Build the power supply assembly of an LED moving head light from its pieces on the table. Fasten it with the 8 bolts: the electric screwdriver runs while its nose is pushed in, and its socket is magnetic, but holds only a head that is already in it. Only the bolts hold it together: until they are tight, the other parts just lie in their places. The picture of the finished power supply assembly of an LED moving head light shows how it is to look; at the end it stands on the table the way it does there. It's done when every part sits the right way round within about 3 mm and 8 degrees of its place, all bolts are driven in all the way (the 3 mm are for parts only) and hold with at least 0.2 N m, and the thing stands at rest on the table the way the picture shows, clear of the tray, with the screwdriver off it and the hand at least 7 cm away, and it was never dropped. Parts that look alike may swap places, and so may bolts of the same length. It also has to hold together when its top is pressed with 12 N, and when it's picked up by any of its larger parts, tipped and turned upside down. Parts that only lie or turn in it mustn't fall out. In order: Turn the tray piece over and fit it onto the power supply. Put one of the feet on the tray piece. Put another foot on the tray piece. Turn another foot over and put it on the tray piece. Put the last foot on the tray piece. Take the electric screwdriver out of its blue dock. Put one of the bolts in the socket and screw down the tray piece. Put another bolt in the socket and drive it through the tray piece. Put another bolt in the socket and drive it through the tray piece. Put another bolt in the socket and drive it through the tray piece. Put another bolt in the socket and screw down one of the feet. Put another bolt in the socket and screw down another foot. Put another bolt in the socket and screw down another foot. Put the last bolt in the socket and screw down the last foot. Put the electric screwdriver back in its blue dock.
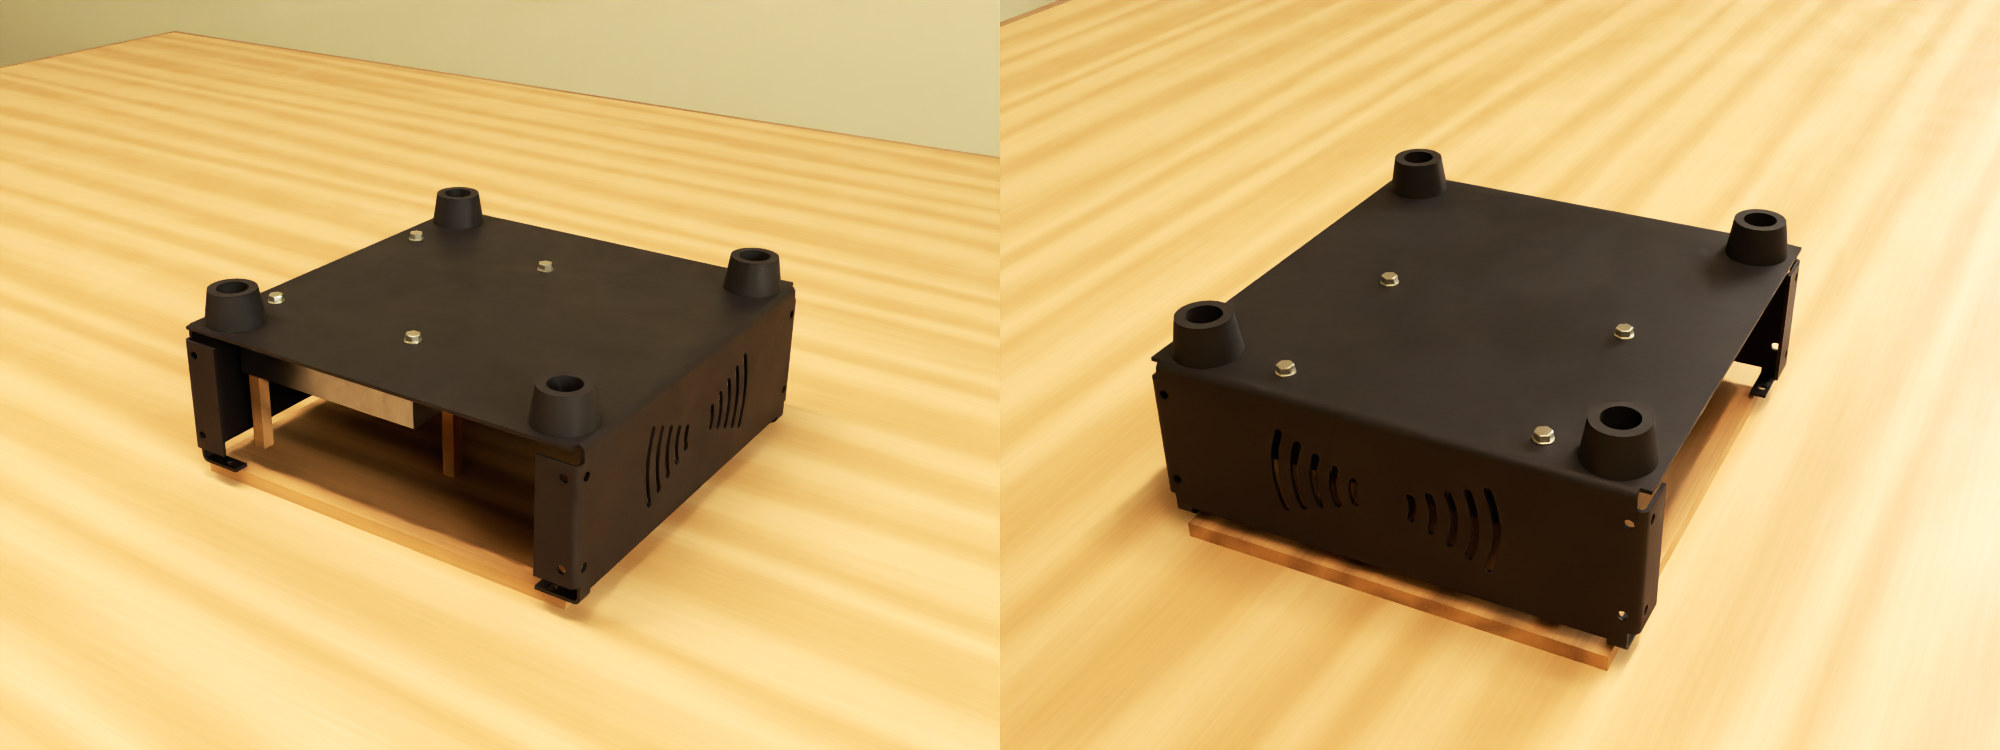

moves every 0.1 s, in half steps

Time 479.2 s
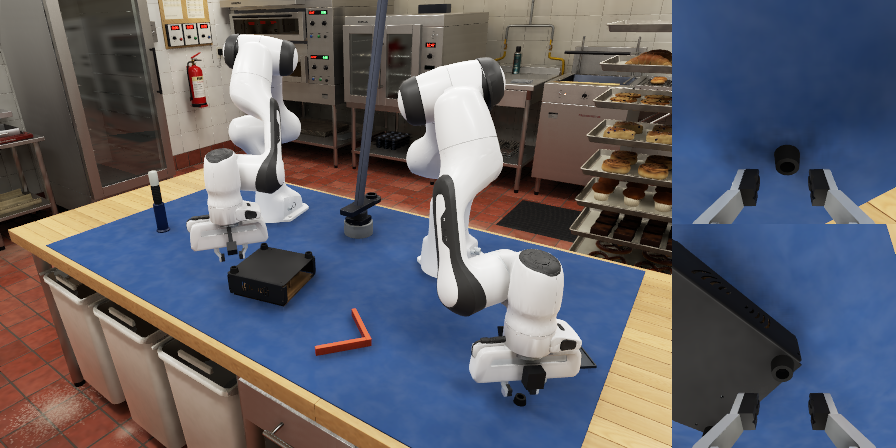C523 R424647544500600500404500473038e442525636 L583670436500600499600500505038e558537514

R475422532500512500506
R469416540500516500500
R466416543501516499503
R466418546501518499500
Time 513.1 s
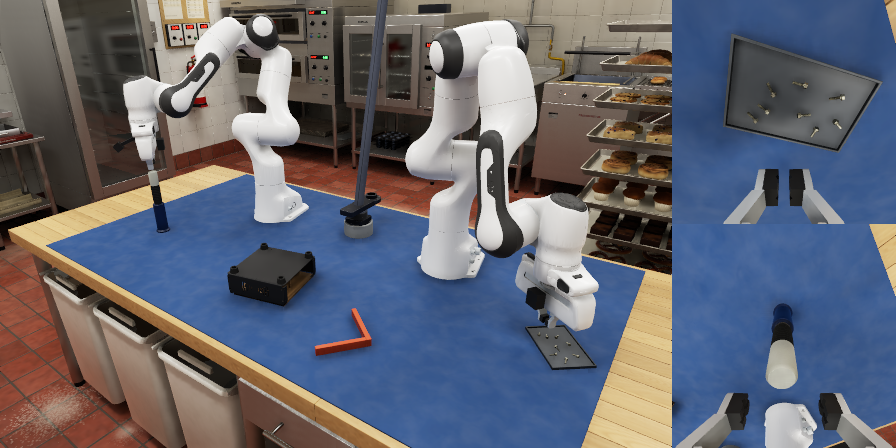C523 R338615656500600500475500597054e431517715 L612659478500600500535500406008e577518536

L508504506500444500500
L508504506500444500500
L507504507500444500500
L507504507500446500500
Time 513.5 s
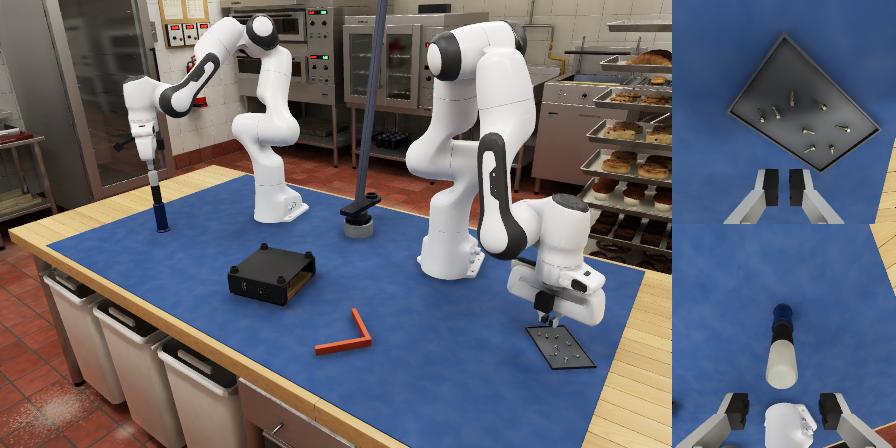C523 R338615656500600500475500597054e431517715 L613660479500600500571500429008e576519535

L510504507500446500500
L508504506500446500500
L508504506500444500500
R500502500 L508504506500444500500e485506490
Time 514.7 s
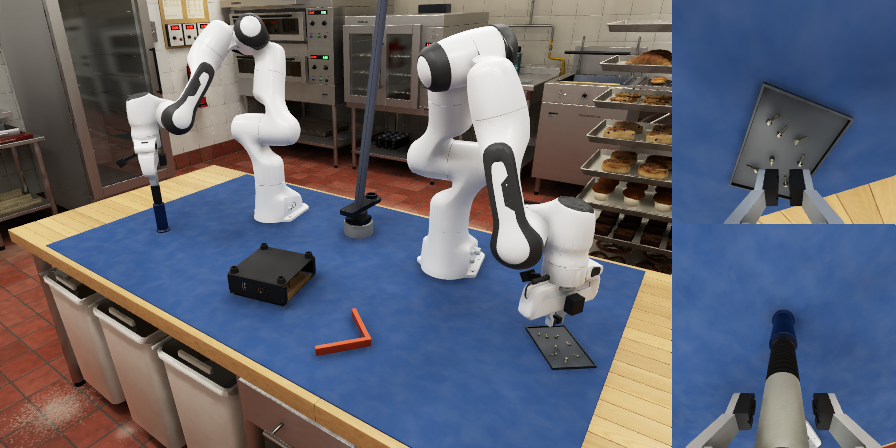C523 R337629656500600500474500597037e423515707 L619663483500600500589500545008e569522529

R500500500500500500463 L510504504500444500500
L507504504500446500500
L508504506500446500500
L510504507500446500500
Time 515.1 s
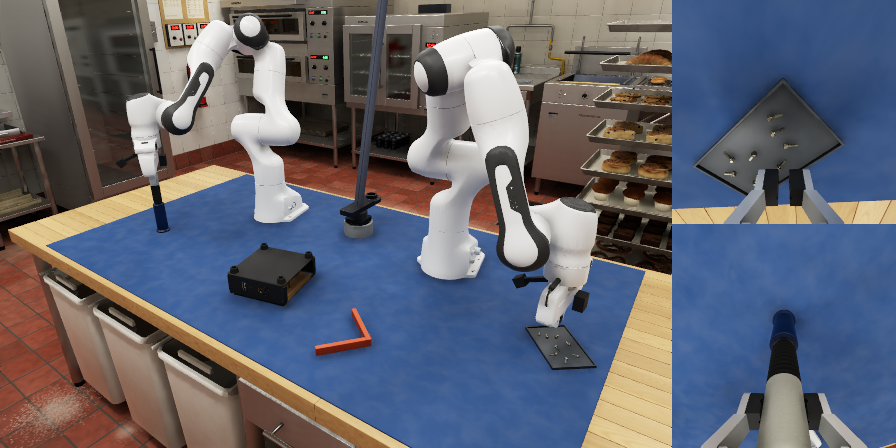C523 R337629656500600500474500597030e423515707 L621664484500600499563500578008e567524528

L508504506500446500500e480510488
R500498500 L508504506500444500500
R500486500 L508506506500444500500
R500472500 L510506507500444500500
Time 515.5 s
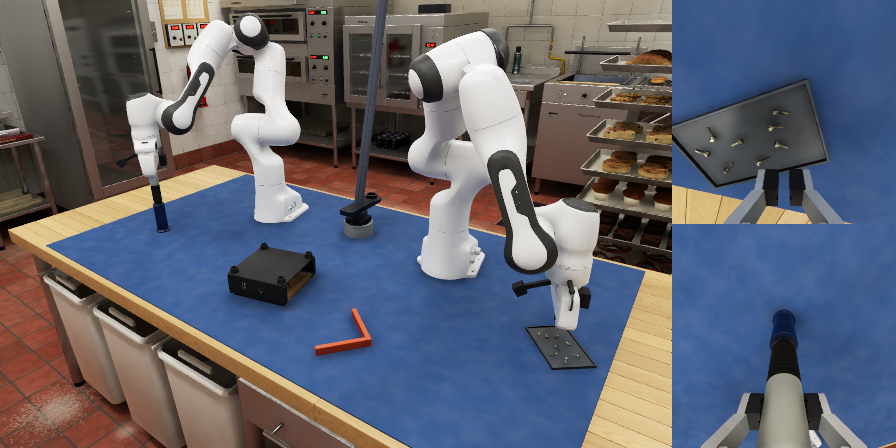C523 R338628656500600500475500597030e424515707 L623665485500600499525501597008e564526525

R499460501 L508506509500446500500
R499452499 L508504506501446501500
R499450499 L508504506501446501500
R499448499 L508504506500444500500
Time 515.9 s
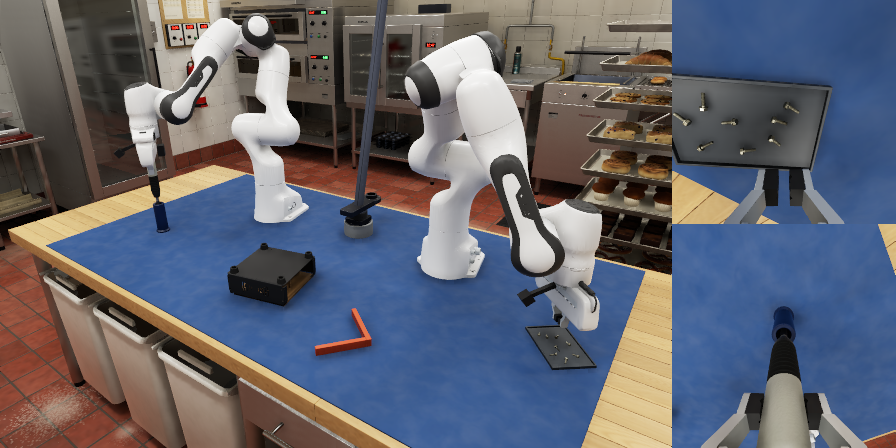C523 R337619656500600500474500597030e429517713 L624666487500600500484500599008e561528523

R499440501 L508504506500444500500
R499428501 L508504506500446500500
R500428500e519514529 L508504506500450500500
R502436496 L507504504500456500500
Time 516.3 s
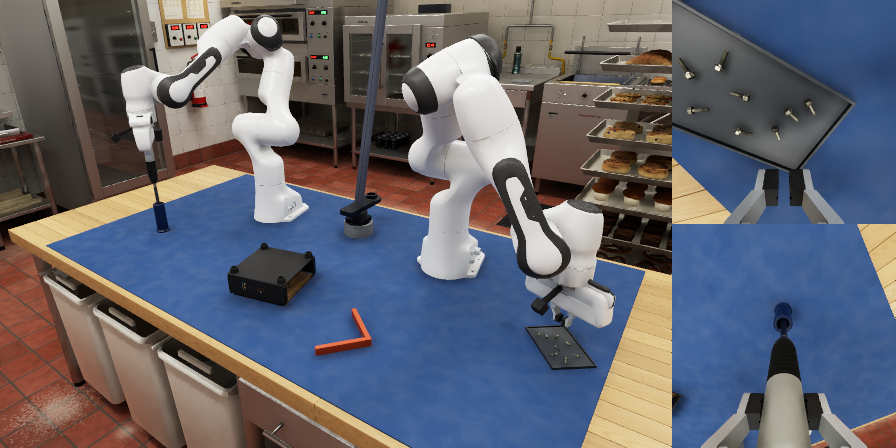C523 R337605656500600500475500597030e434519718 L626667488500600500446500584008e559530521

R503452497 L506502503500468500500
R501466499 L503502503500480500500
R500484500 L501502501500490500500
R499494499
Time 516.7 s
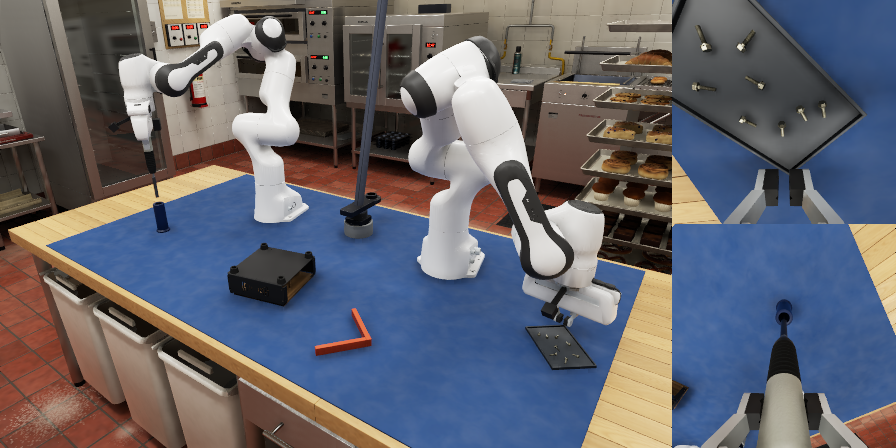C523 R338598656500600500475500597030e435520720 L627667489500600500432500573008e559531520

hold
R500498500
hold
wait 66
L497502497
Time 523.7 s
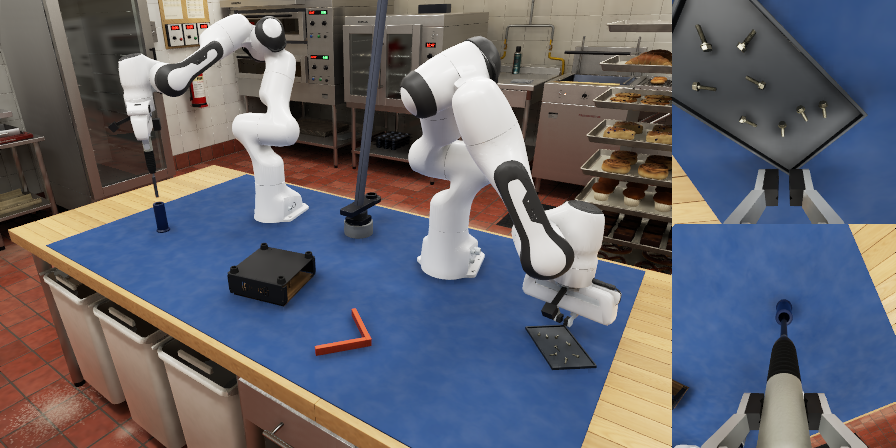C523 R338598656500600500474500597030e435520720 L627667489500600500432500573008e559531520

L496506496500498500500
L493508496
L493508496500498500500
L493506493500498500500
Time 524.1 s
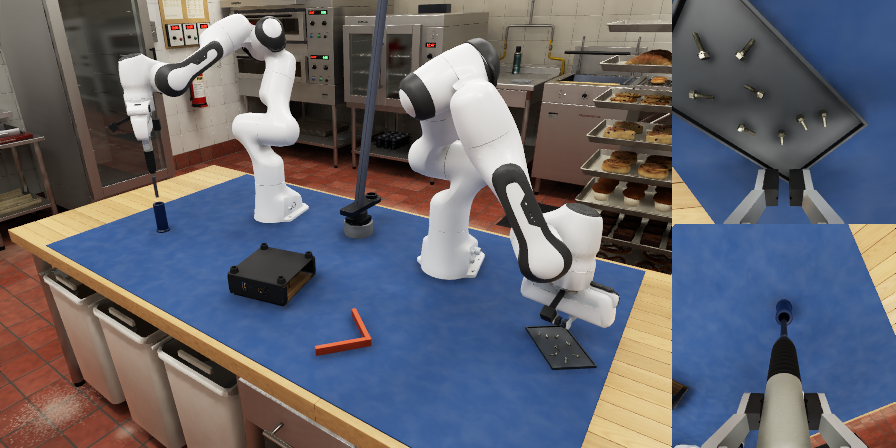C523 R338598656500600500474500597030e435520720 L626669488500600500431500573008e558532519

L493508493
L494508494500498500500
L497510497e490512490
L499510496500498500500
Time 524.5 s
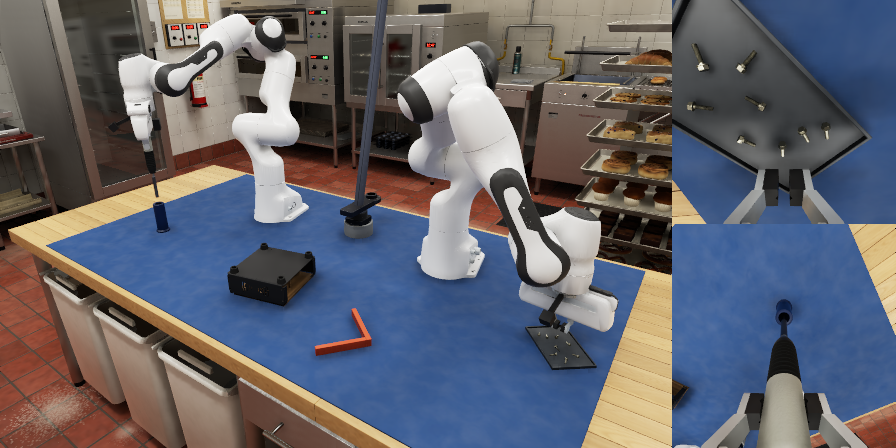C523 R338598656500600500474500597030e435520720 L625671486500600500430500572008e557534518

L496510496
L497510497500498500500
L499508499
L500506500
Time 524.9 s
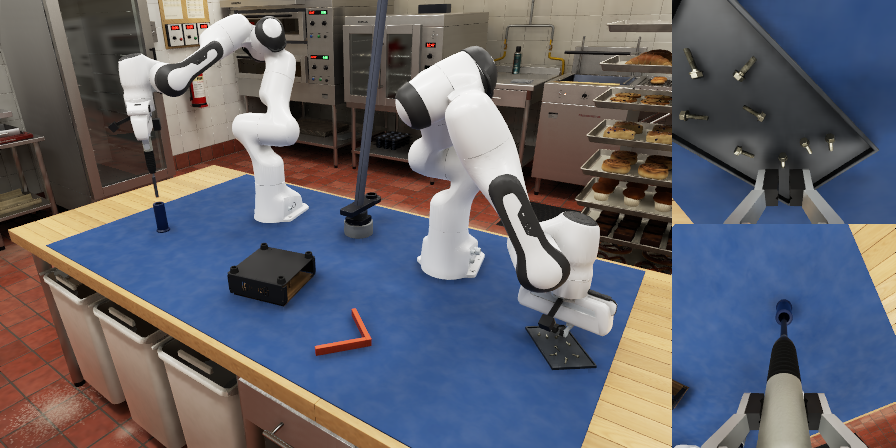C523 R338598656500600500474500597030e435520720 L624673486500600500429500571008e556536516

L500506500
L499506501
L499504499
L500502500
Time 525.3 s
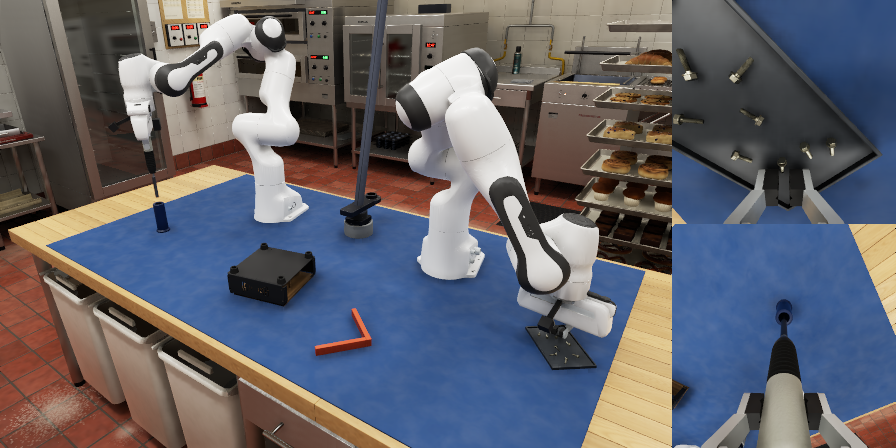C523 R338598656500600500474500597030e435520720 L624674486500600500430500571008e556537515

L500504500
hold
L500504500
L500504500
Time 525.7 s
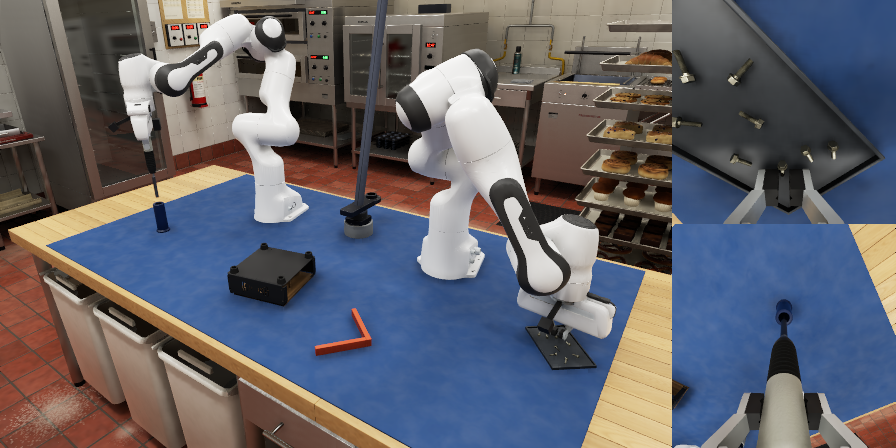C523 R338598656500600500474500597030e435520720 L624674486500600500430500571008e556537514

L500504500
L500500500
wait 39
L501500499500500500492
hold
L501500501
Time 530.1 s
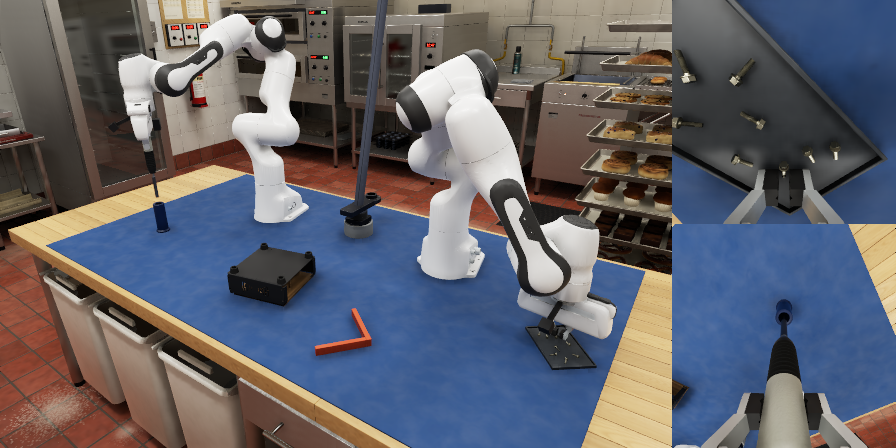C523 R338598656500600500474500597030e435520720 L624675486500600500430500571002e556537514

hold
hold
hold
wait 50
R503492497 L497492500
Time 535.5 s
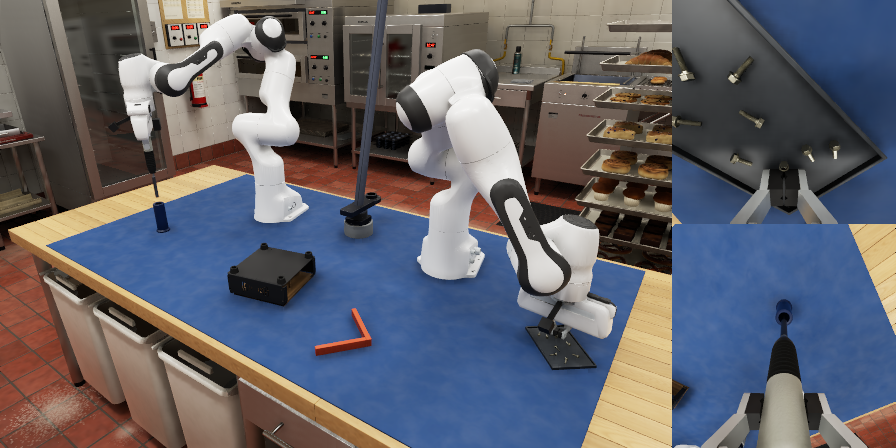C523 R338598656500600500474500597030e435520720 L624674486500600500429500571002e556537514

R507482493500496500500 L494478500501502501500
R520478478500490500500 L477470502503506506500
R542486457500482500500 L447474509507514513500
R558492439500474500500 L420478515509520519500
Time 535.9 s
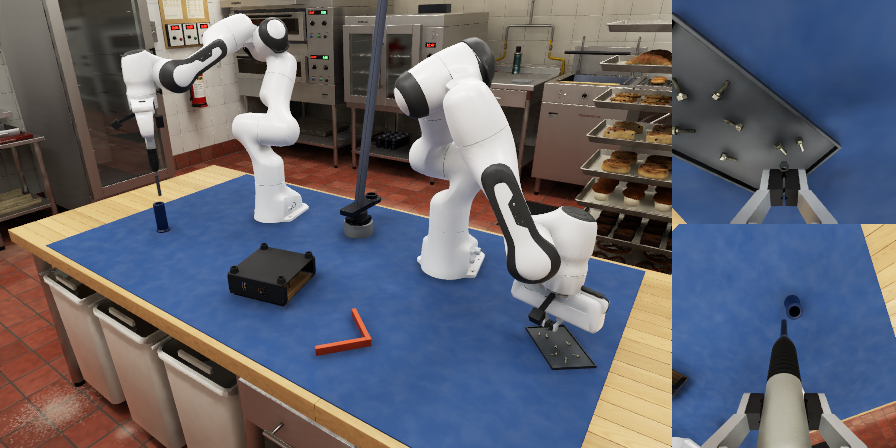C523 R344595649500600500465500594030e437521722 L617669487494600503435494576002e556531521

R567492428500470500500e495510515 L406478518511524523500
R570492422500468500500 L401478517509524527500
R570492420499468499500 L398478517509524530500
R570492420499468499500 L398478515509524530500
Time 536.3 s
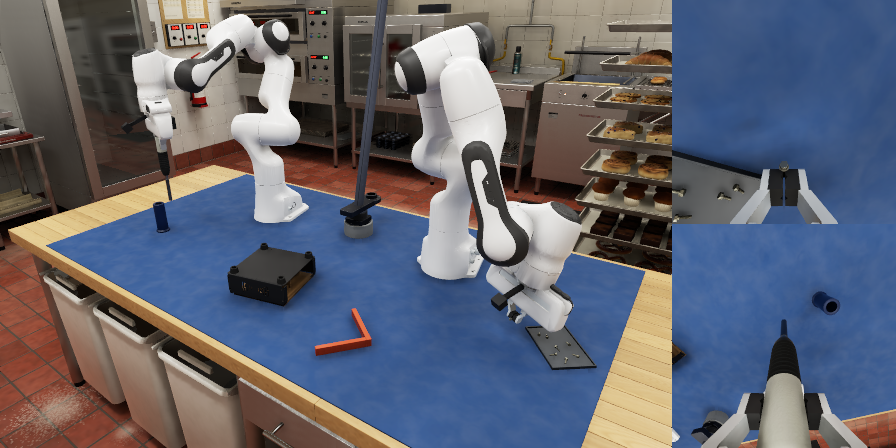C523 R359593633500600500445500583030e435522724 L596664491476596512452477585002e558523533

R568490421499468499500e473498495 L398478515508526528500
R568490421500466500500 L399480516506524530500
R568490424500466500500 L399478519505522531500
R570490425500468500500e469490479 L400476520503522533500
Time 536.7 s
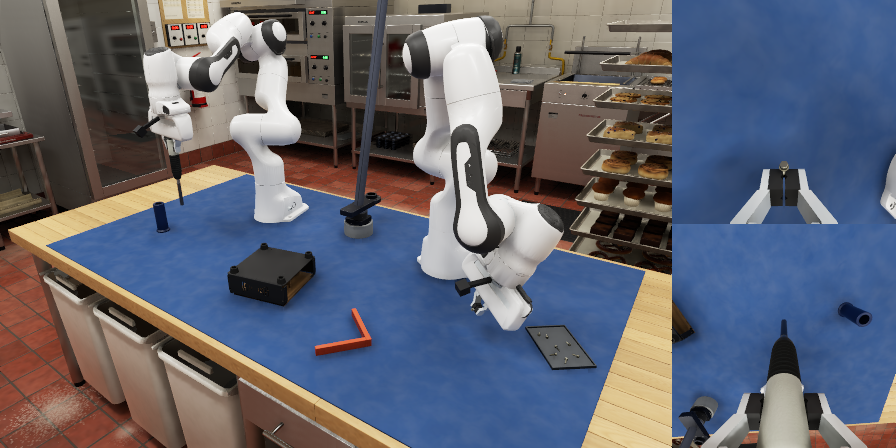C523 R373592617499600501426499567030e430521722 L574660494460589522474466590002e564517541

R570490425499468499500 L400474520502522534500
R573492422499468499500 L398476520502522534500
R573492420499468499500 L398476517501520533500
R573492420500468500500 L396476516499520534500
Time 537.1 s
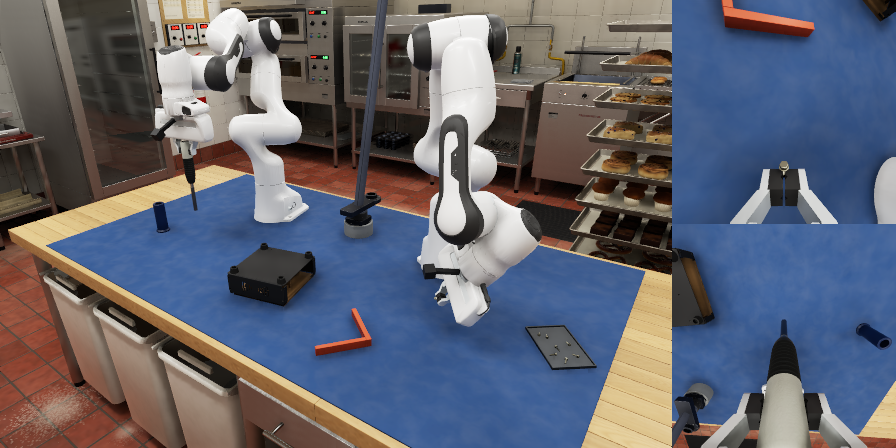C523 R389590601500600500412500548030e425518715 L553655498444578530497462593002e567515545

R573492422500468500500e479482449 L398476517498518535500
R573492422500468500500 L399476519498518535500
R570492422499468499500 L401478515498516535500
R571492421499468499500 L399478513498514538500
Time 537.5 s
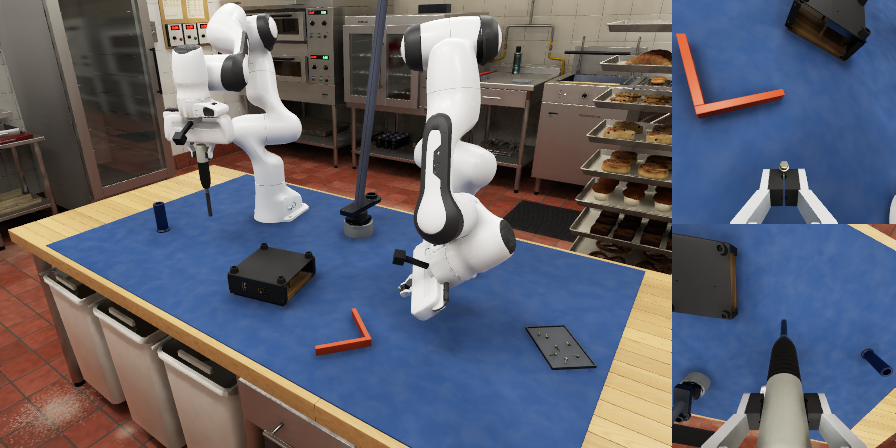C523 R404589585500600501403500526030e422514703 L531650502432563537518466592002e563516545

R571492424499468499500 L399478513496514537500
R571492424500468500500 L401476515495512538500
R570492422500468500500 L401476515495512538500e456514492
R570492420500468500500 L399476516495510538500
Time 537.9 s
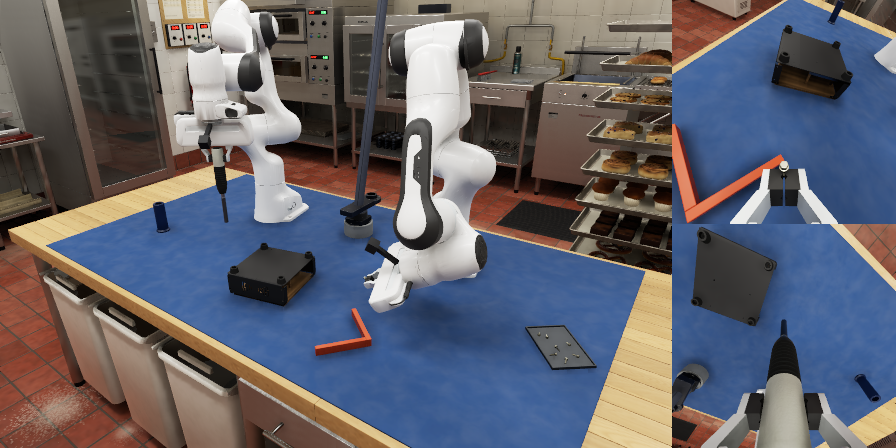C523 R419587568500600501400500502030e424511688 L510645505421545542535477591002e556518544

R570492422499468499500 L396476519493510537500
R571492424499468499500 L396476519492508538500
R571490424499468501500 L398476517492506538500
R571488421499468501500 L405480516494504534500
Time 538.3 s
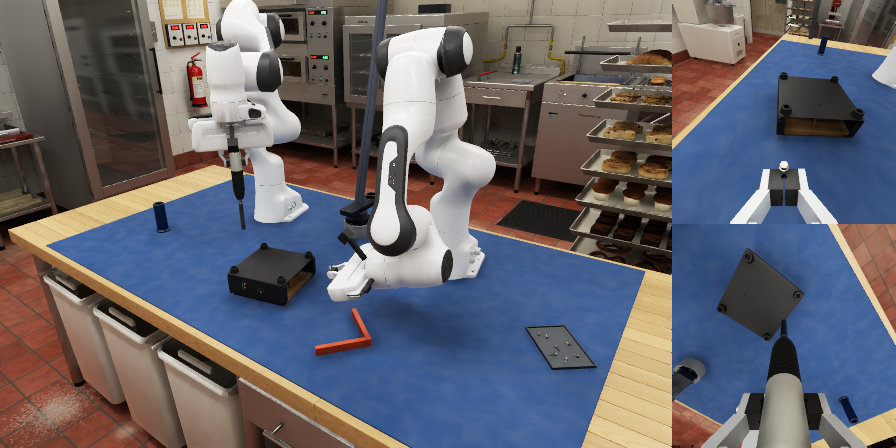C523 R435586552500600501402500478030e430511672 L489640509415526545545493589002e547521542

R573488420499468499500 L416486519495502530500
R570490420499468499500 L434492518497500520500
R568492421500468500500 L454496516498500510500
R568492421499468501500 L472498508
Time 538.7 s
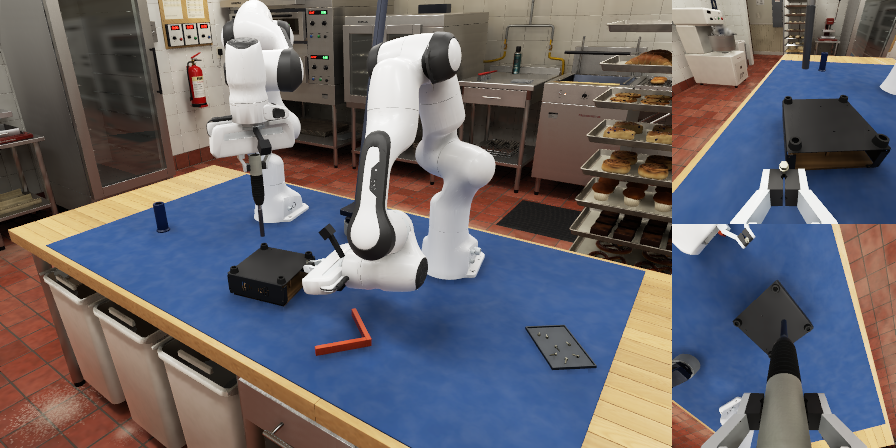C523 R450584535500600501411500455030e438515656 L477638513413517546547500588002e542524542

R567494422499468501500 L487502504
R570494425499470499500e543538429
R572494428499472499500
R571498435499478501500 L500500500
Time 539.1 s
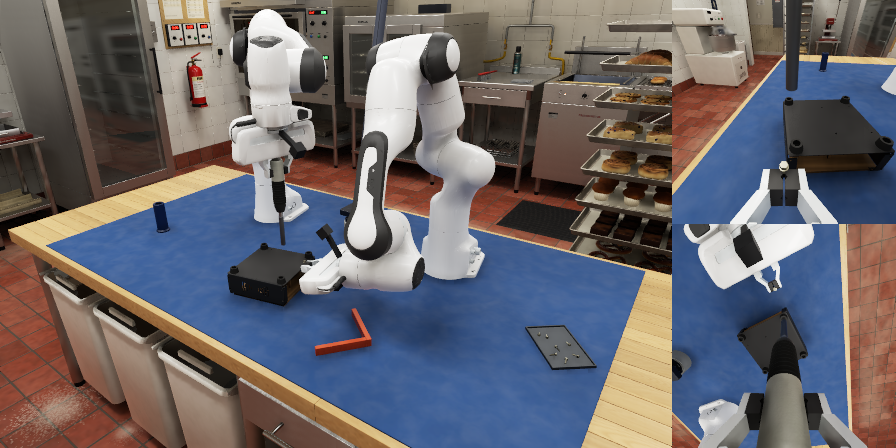C523 R465582520500600501423501437030e447523640 L476638513413517546547500588002e541524542

R566502448499486501500
R555506462499492499500
R542502474
R524502485
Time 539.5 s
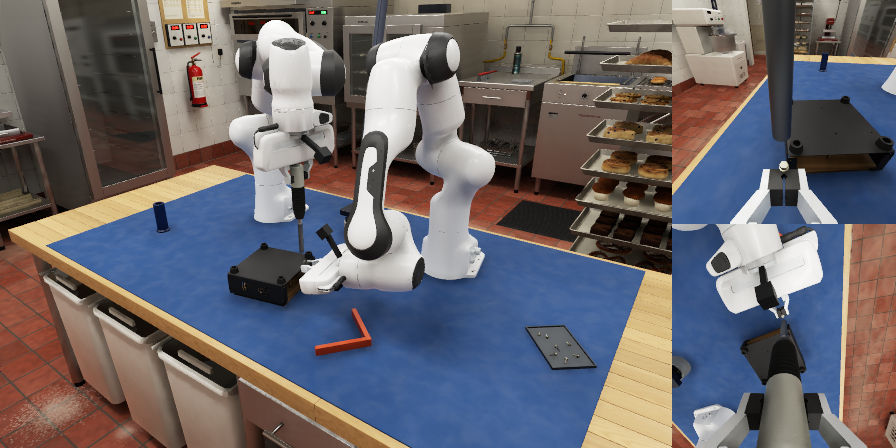C523 R476584513500600501426500433030e452531631 L476638513413517546547500588002e541524542

R510500493
hold
hold
hold
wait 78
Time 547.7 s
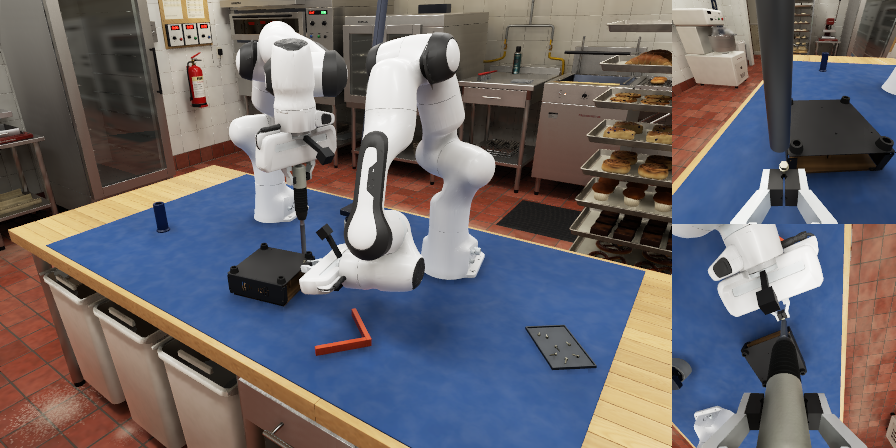C523 R476584512500600500426500433030e453532630 L476638513413517546547500588002e541524542

R500506503
R500516503
R498522504
R498522504
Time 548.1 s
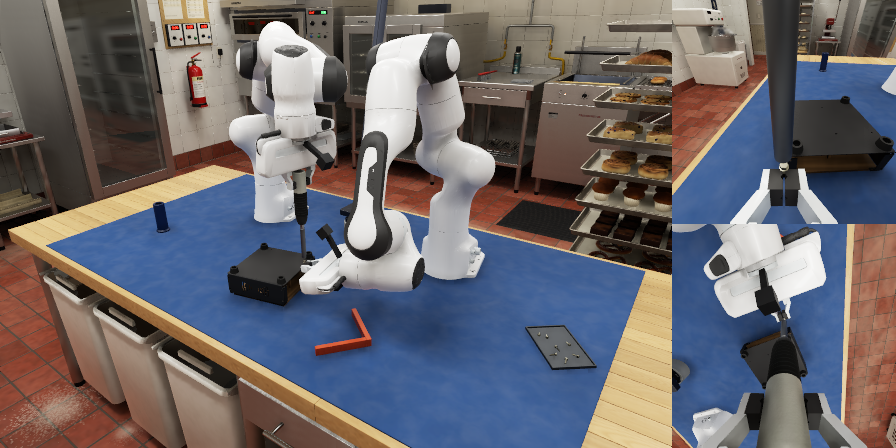C523 R476588513500600500426500433030e453531630 L476638513413517546547500588002e541524542

R500516503
R501514501
R500510500
R500508500
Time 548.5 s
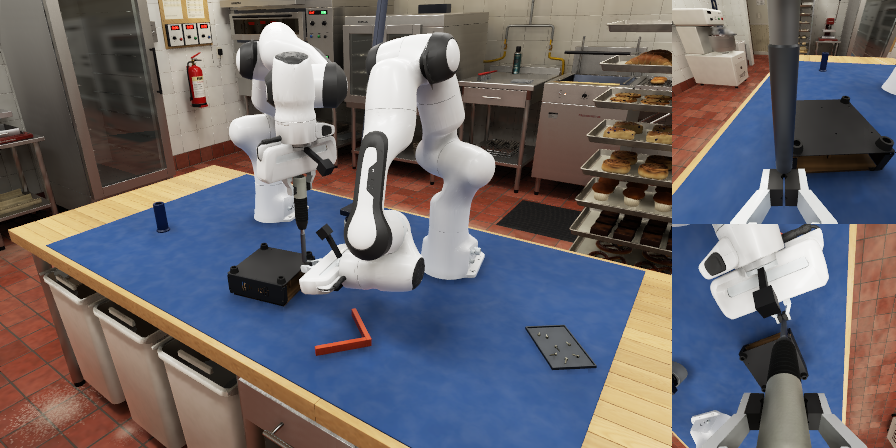C523 R476590513500600500426500433030e453531631 L476639513413517546547500589002e541524542

R499504499500488500500 L500498500
R500502497500474500500
R501502499500466500500
R501502501500466500500
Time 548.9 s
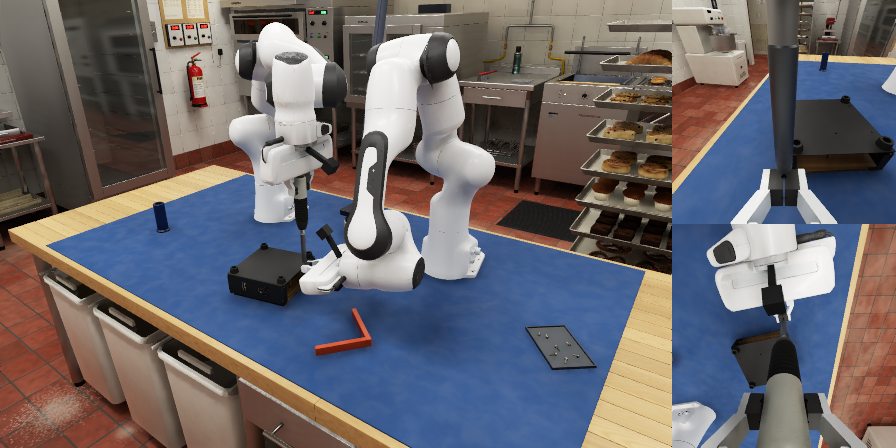C523 R476590513500600501440500420030e452531630 L476639513413517546547500589001e541524542

R501502504500466500500
R498502504500464500500
R496502501500464500500
R494500497501466499500
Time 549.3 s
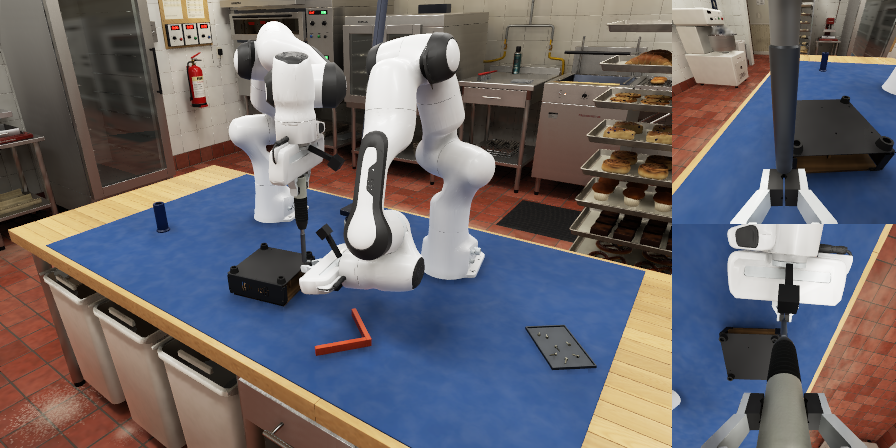C523 R476590513500600500464500407030e451530631 L476638513413517546547500589002e541524542

R497500494501466501500
R502500496501466501500
R504500499499464501500
R504500502499464501500
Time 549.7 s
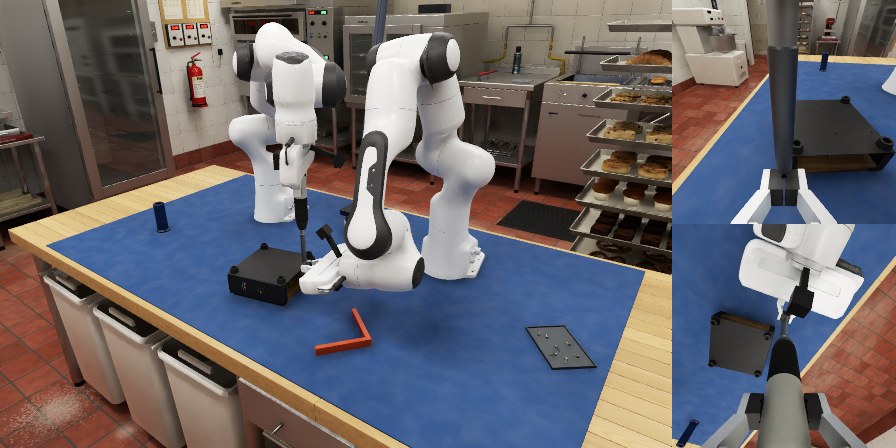C523 R476590513499600501489501401030e450531629 L476638513413517546546500589001e541524542

R503500503500466500500
R497500503500466500500
R496498501499466499500
R496500498500466500500
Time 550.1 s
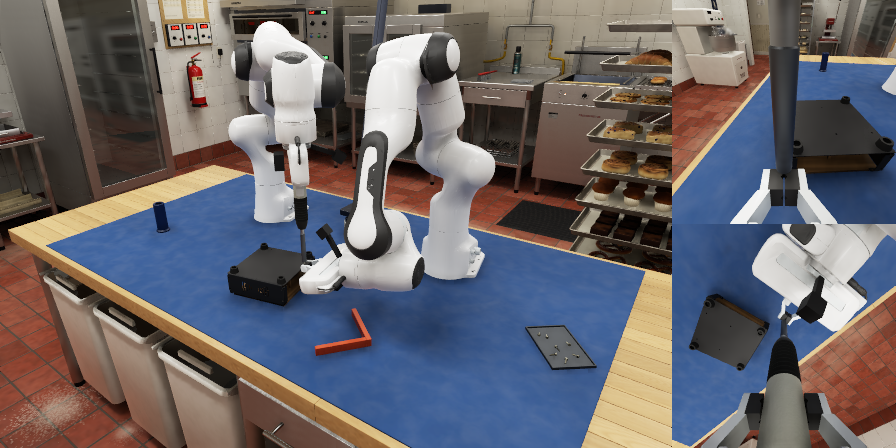C523 R476590513500600500515500401030e449530630 L476638513413517546546500589001e541524542

R500500497501464501500
R500500497500464500500
R500500497500452500500
R501498499499436501500
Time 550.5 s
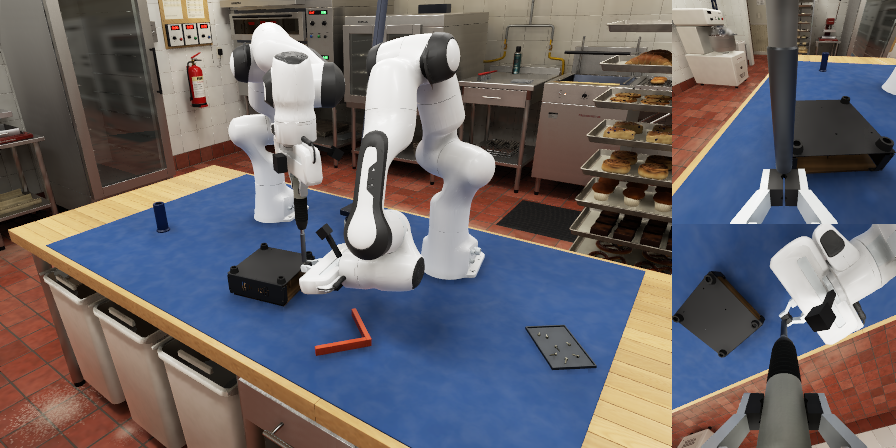C523 R476590512499600501547501412030e448531629 L476638513413517546546500589002e541524542

R501500499499428501500
R500500500499430499500
R500500500500452500500
R500500500500480500500
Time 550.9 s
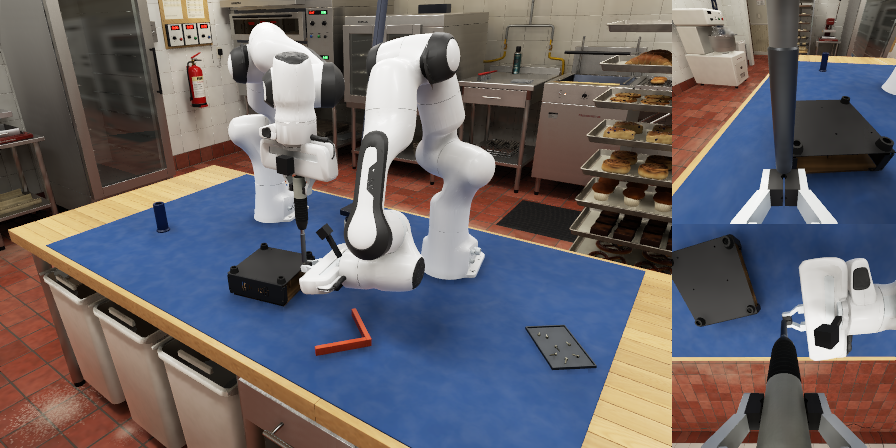C523 R476590512499600501579501439030e447531629 L476638513413517546547500589001e541524542

R500500500
hold
hold
hold
Re458502491
